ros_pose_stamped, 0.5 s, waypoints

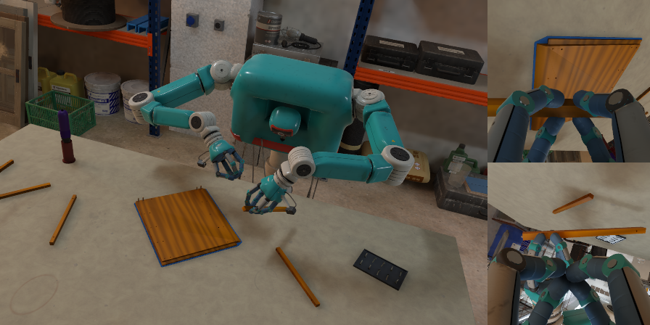R 423 -83 193, 42 73 -54, -71 63 32, 7, tips 0 -13 116, 6 0 114, 0 8 115, -6 0 114. L 502 -1 155, 11 -52 -85, 99 14 4, 16, tips 0 15 122, 15 0 123, 0 -14 123, -14 0 123. Base. Camera 1457 162 915, -83 -18 -53, -28 95 12
right_pose: {position: {x: 0.4233, y: -0.0829, z: 0.1933}, orientation: {x: -0.289, y: 0.828, z: 0.316, w: 0.361}}
right_gripper: {position: 0.0068}
right_thumb: {thumb_x: 0.0000, thumb_y: -0.0126, thumb_z: 0.1158}
right_index: {index_x: 0.0062, index_y: 0.0000, index_z: 0.1143}
right_middle: {middle_x: 0.0000, middle_y: 0.0075, middle_z: 0.1149}
right_ring: {ring_x: -0.0062, ring_y: 0.0000, ring_z: 0.1143}
left_pose: {position: {x: 0.5020, y: -0.0010, z: 0.1549}, orientation: {x: 0.633, y: 0.724, z: -0.165, w: 0.221}}
left_gripper: {position: 0.0159}
left_thumb: {thumb_x: 0.0000, thumb_y: 0.0148, thumb_z: 0.1222}
left_index: {index_x: 0.0148, index_y: 0.0000, index_z: 0.1226}
left_middle: {middle_x: 0.0000, middle_y: -0.0145, middle_z: 0.1227}
left_ring: {ring_x: -0.0143, ring_y: 0.0000, ring_z: 0.1226}
base: {forward: 0.0000, left: 0.0000, turn_left: 0.000}

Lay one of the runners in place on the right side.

right_pose: {position: {x: 0.4276, y: -0.0722, z: 0.1868}, orientation: {x: -0.296, y: 0.815, z: 0.321, w: 0.381}}
right_gripper: {position: 0.0402}
right_thumb: {thumb_x: 0.0000, thumb_y: -0.0271, thumb_z: 0.1233}
right_index: {index_x: 0.0266, index_y: 0.0000, index_z: 0.1229}
right_middle: {middle_x: 0.0000, middle_y: 0.0266, middle_z: 0.1229}
right_ring: {ring_x: -0.0266, ring_y: 0.0000, ring_z: 0.1229}
left_pose: {position: {x: 0.5397, y: -0.0166, z: 0.1727}, orientation: {x: 0.532, y: 0.782, z: -0.221, w: 0.237}}
left_gripper: {position: 0.0010}
left_thumb: {thumb_x: 0.0000, thumb_y: 0.0049, thumb_z: 0.1172}
left_index: {index_x: -0.0012, index_y: 0.0010, index_z: 0.1137}
left_middle: {middle_x: 0.0010, middle_y: 0.0014, middle_z: 0.1138}
left_ring: {ring_x: 0.0007, ring_y: 0.0010, ring_z: 0.1146}
